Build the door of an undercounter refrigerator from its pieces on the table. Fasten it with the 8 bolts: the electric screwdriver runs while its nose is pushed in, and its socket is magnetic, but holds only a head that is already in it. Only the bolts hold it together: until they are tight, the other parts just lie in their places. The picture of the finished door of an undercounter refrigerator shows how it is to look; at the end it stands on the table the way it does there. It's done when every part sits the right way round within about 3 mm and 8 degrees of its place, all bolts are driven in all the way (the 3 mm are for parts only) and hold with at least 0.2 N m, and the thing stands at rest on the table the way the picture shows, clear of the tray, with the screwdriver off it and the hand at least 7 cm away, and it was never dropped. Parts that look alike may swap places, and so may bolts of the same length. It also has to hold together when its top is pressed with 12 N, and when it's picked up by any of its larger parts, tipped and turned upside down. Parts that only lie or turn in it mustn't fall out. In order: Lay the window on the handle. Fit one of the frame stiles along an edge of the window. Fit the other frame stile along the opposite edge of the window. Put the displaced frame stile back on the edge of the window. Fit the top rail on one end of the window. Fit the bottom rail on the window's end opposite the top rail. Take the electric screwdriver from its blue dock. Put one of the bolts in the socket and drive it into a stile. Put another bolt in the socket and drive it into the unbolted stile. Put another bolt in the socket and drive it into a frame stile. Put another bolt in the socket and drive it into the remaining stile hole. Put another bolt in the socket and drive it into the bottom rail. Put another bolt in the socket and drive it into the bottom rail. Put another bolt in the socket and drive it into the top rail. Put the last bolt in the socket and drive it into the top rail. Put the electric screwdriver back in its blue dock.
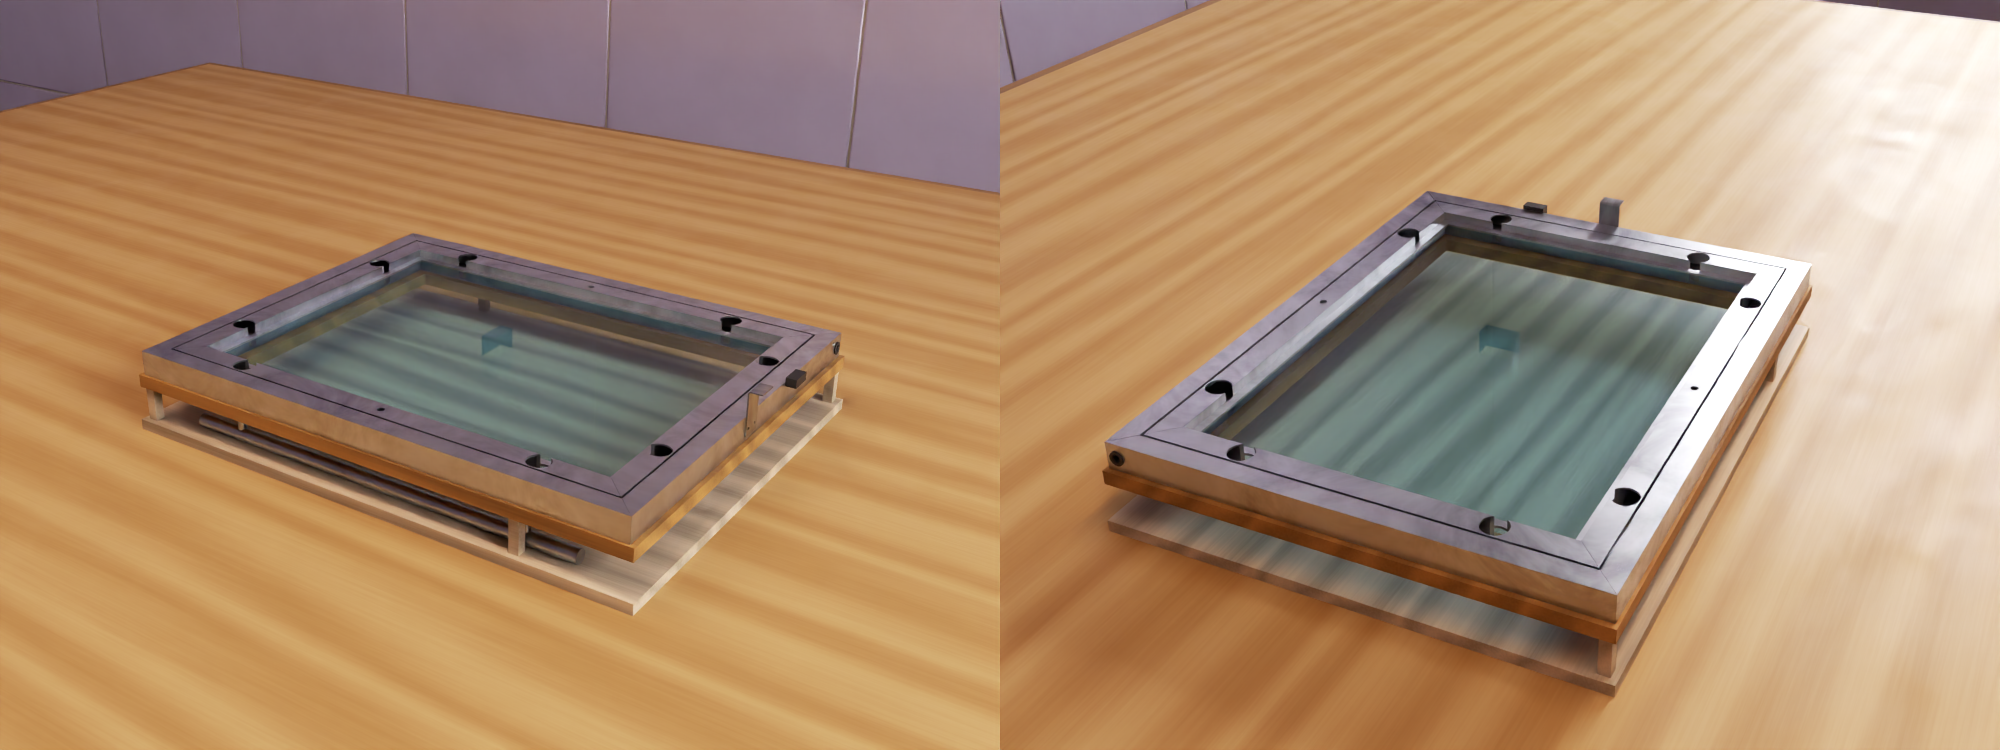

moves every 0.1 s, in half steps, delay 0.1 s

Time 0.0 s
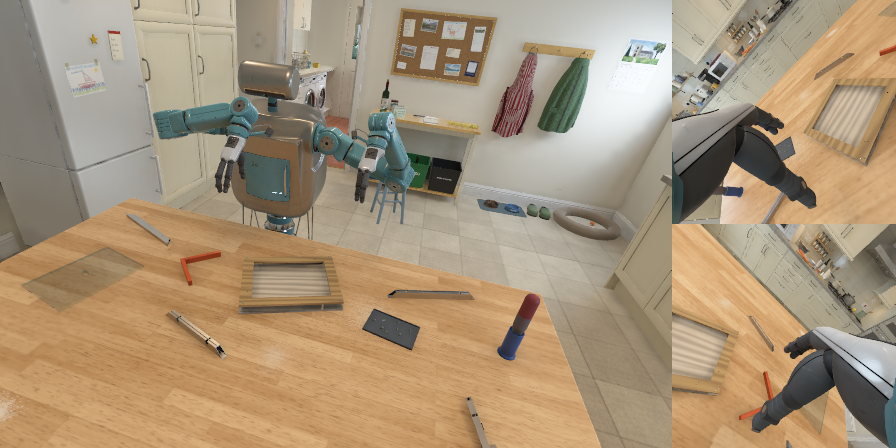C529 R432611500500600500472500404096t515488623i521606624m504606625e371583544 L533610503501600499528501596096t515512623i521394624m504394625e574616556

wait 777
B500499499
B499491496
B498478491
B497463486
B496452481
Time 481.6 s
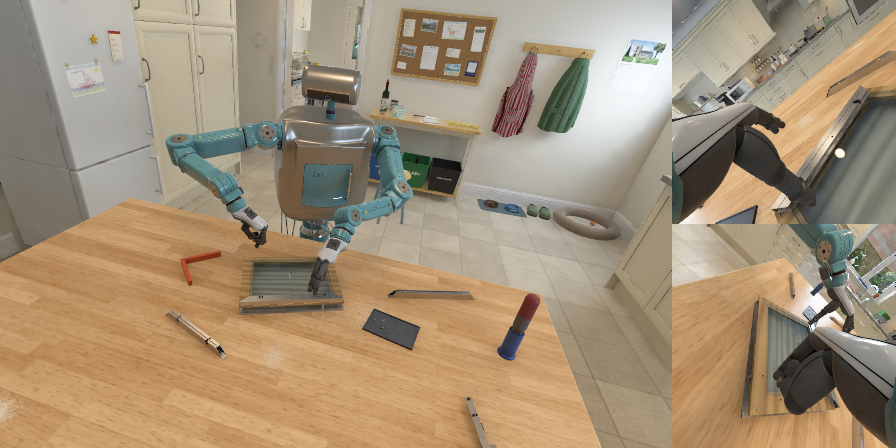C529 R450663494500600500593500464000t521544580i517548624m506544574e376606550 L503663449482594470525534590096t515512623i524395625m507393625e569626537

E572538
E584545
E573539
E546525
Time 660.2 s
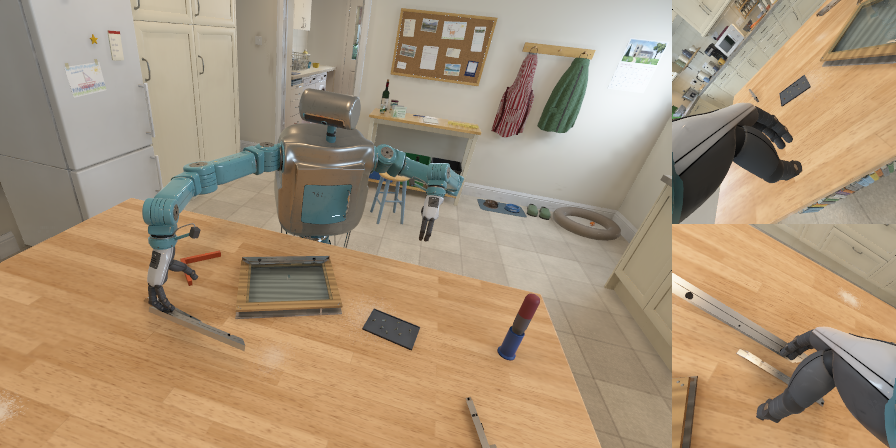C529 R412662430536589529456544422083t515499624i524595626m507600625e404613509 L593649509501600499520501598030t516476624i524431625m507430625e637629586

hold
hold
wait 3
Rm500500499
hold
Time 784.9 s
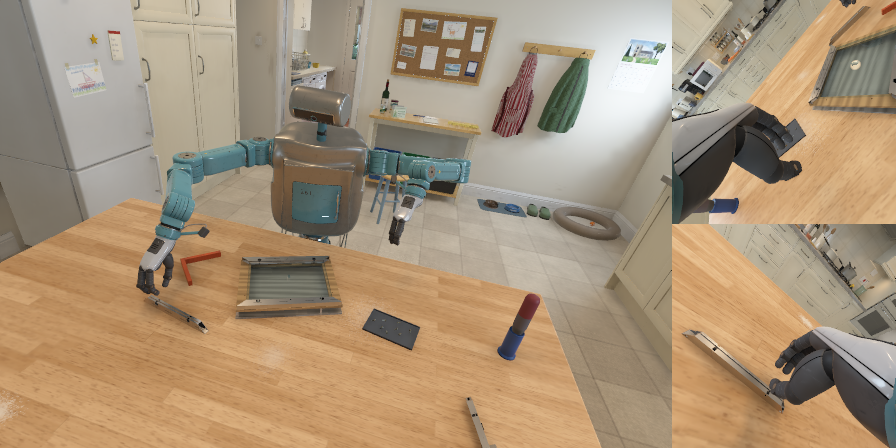C529 R395667437500600500455500411011t516538621i523564624m506564623e387616530 L563639482500600498544501590030t515475624i524431626m506431625e625603553

R500520500
hold
hold
R500500500
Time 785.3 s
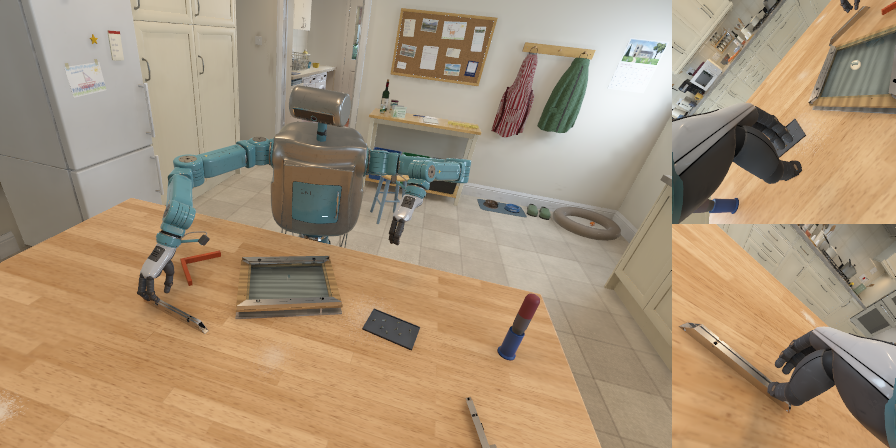C529 R395671437500600500455500411026t515527624i524568625m506568625e388617530 L563639482500600498544501590030t515475624i524431626m506431625e625603553

hold
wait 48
R500502500
R500506500
R500514500
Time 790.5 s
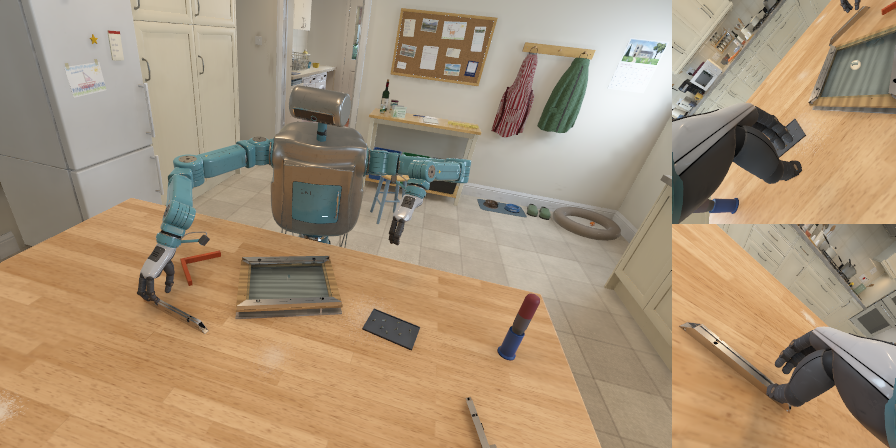C529 R395671437500600500455500411027t515526624i524568625m506568625e388617530 L563639482500600498544501590030t515475624i524431626m506431625e625603553

R500524500
R500530500
R500532500
R499530498
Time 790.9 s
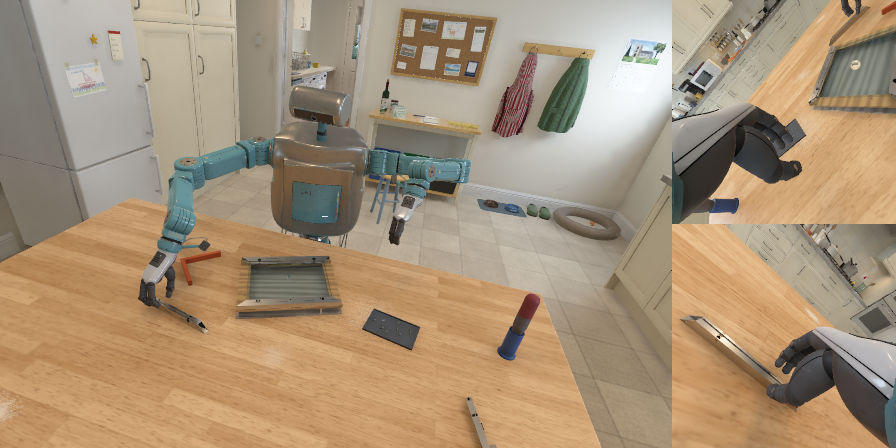C529 R395677437500600500455500411027t515526624i524568625m506568625e388620530 L563639482500600498544501590030t515475624i524431626m506431625e625603553

R500524500
R500516500
R500508500
R500504500
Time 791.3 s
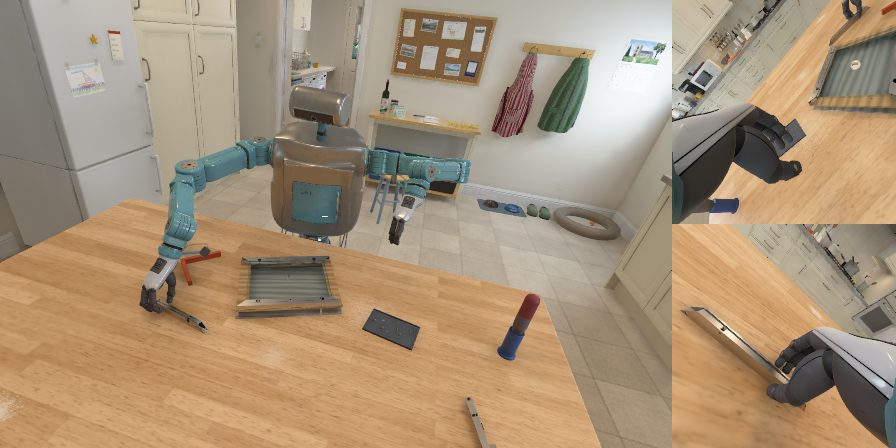C529 R395681437500600500455500411027t515526624i524568625m506568625e389622529 L563639482500600498544501590030t515475624i524431626m506431625e625603553

hold
Rt500505500i500496500m500496500
Rt500506500i500495500m500495500
Rt500506500i500495500m500495500
Rt500505500i500495500m500495500
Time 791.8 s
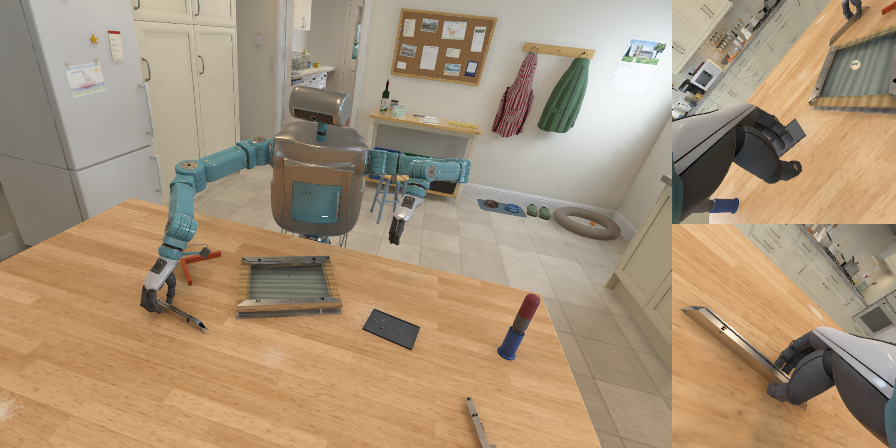C529 R395681437500600500455500411019t515530625i524564625m506564625e389622529 L563639482500600498544501590030t515475624i524431626m506431625e625603553

Rt500504500i500495500m500495500
Rt500504500i500495500m500495500
Ri500495500m500494500
Rt500505498i500498499m500498498
